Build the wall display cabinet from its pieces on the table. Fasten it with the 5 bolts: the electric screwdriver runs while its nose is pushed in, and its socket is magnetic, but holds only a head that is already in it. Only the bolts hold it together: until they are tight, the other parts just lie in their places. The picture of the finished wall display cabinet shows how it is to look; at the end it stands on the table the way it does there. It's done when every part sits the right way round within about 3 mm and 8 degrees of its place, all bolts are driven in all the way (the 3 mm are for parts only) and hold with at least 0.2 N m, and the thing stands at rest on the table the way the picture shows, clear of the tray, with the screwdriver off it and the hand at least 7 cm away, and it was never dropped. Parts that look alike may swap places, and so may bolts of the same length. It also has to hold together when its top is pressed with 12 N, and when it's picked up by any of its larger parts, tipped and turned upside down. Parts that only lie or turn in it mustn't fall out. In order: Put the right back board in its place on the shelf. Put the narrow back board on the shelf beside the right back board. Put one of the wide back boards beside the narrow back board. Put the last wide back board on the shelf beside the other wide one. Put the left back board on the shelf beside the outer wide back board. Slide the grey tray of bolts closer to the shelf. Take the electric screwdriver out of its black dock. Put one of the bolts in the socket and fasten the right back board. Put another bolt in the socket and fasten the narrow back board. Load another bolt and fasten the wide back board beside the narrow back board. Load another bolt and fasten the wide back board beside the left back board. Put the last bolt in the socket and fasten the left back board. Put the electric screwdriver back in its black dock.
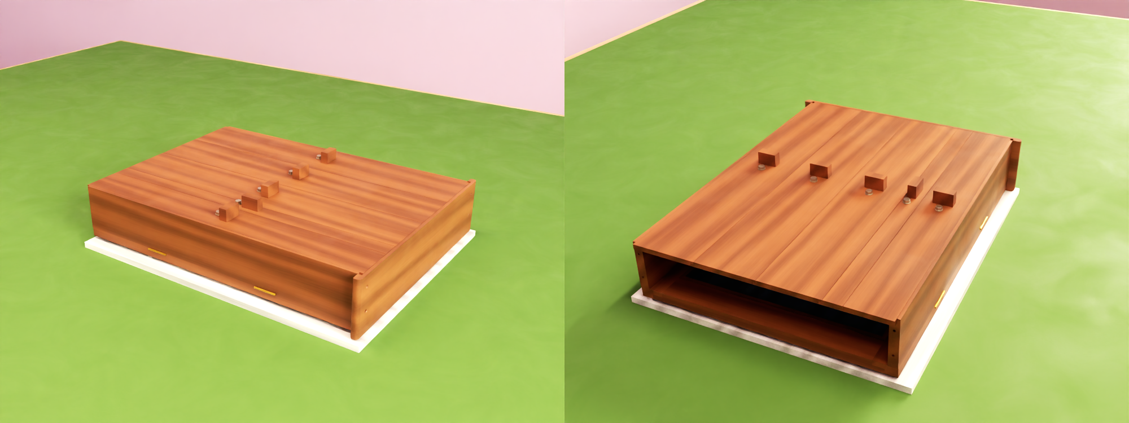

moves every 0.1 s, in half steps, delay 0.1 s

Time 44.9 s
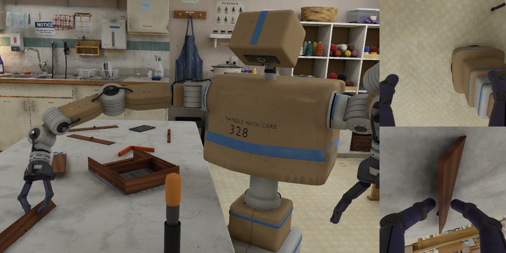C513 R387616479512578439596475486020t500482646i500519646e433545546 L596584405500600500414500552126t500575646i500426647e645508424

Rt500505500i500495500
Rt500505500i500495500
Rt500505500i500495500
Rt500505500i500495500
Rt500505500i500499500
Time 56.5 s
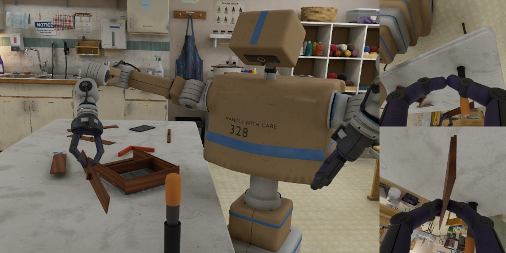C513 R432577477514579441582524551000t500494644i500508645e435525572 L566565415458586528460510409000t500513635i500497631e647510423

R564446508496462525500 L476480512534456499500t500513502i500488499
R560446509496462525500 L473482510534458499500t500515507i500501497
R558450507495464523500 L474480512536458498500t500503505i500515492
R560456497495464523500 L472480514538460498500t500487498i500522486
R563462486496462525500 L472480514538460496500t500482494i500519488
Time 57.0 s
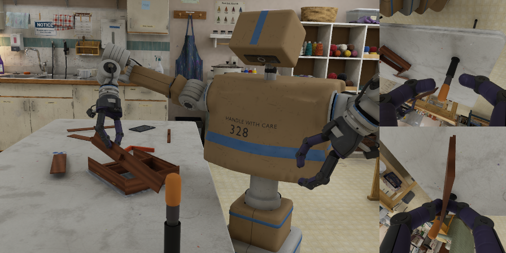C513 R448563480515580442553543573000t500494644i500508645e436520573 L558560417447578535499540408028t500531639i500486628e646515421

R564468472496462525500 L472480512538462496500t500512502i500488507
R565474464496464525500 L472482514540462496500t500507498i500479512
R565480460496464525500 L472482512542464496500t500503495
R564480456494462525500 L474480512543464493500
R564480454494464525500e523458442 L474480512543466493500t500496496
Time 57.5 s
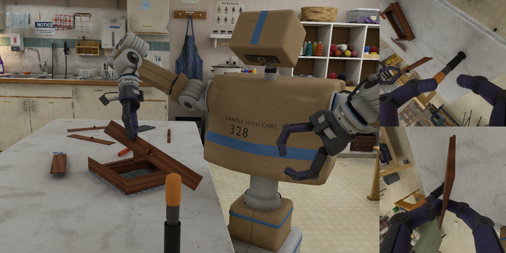C513 R463557474515582444518553583000t500494644i500508645e439509563 L551557420439568540528566430025t500527636i500485629e646520419

R564480454494464525500 L474482514543468493500e495518493
R566480455494464525500i500461472 L472480514545468493500
R564480458493464523500 L472480514545470493500
R566482457494462525500 L470486515547470491500
R566482457494464525500 L470490517545472491500
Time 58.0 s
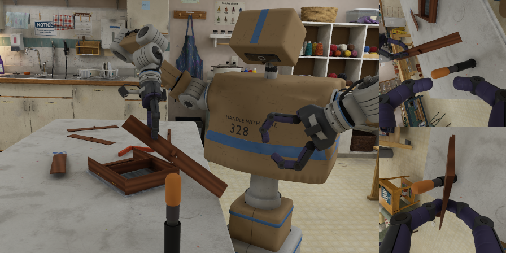C513 R480553462514583445477556579000t500494644i500508645e446498546 L543552423430556545549583473026t500521630i500479630e644526417

R564484458494464525500 L471500519543476493500
R562484458494464525500 L469506519540478494500
R560484458494464525500e553478451 L467512521530484495500
R557484461493466523500 L467514521518490497500
R545486467495472519500 L473512522510494498500
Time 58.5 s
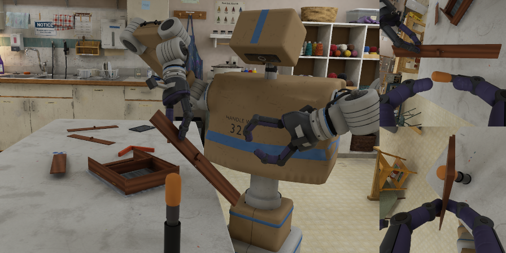C513 R498549449513584446437548561000t500494644i500508645e459490531 L534553428424543548557580519026t500521630i500479630e641534415

R531488477496480513500 L481506519
R515492492 L490504512
hold
hold
R498498502
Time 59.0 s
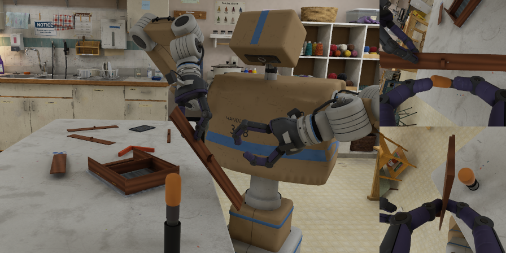C513 R505548444512584446423542549000t500494644i500508645e467488526 L530555431423541548557579524026t500521630i500479630e638537414

hold
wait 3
B500500499
B499498491
B498496479
L497496507 B496494466
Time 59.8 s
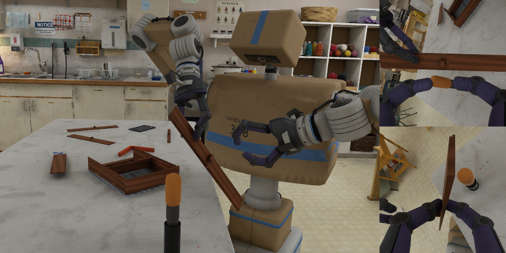C513 R505548444512583446424542549000t500494644i500508645e466488527 L530555432423541548557579524026t500521630i500479630e637537414

B494492455
B493490444
B492488434
B491487428
B490486425
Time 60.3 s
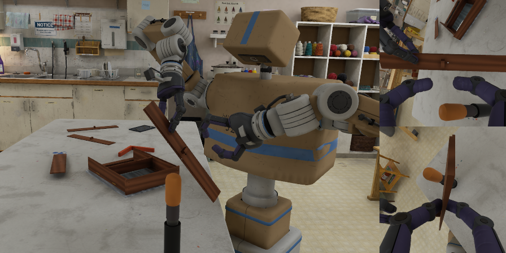C513 R488548462502583445434542562000t500494644i500508645e465488551 L510555446433541562560579513026t500521630i500479630e613537409

B490486423
B490486423
B490486425
B491487431
Ri500462471 B493489440
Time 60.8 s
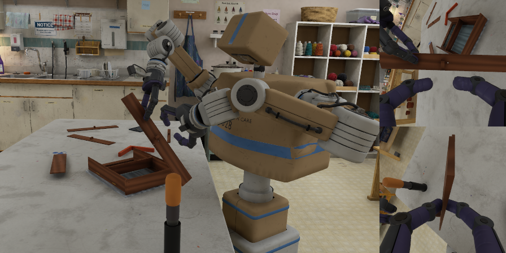C513 R470548496487583446454543578000t500494644i500508645e472488587 L486555474453541578562579496026t500521630i500479630e575537410

B494490448
B495493460
B497495474
B498497487
B499498492
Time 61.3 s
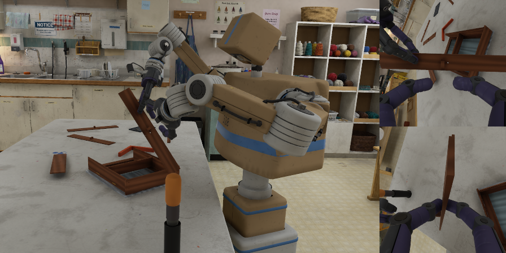C513 R463548519478583449468543585000t500494644i500508645e481488608 L476555494467541585560579485026t500521630i500479630e553537415

B500497486
B501495474
B501492461
B501489449
B501487440
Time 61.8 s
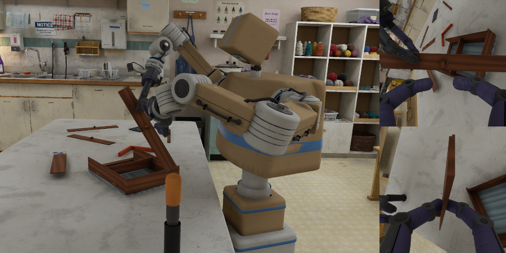C513 R460548529474584452475542587000t500494644i500508645e485488617 L471555503474541587559579481026t500521630i500479630e541537419

B501485431
B500484425
B500483422
B501483421
B501483422
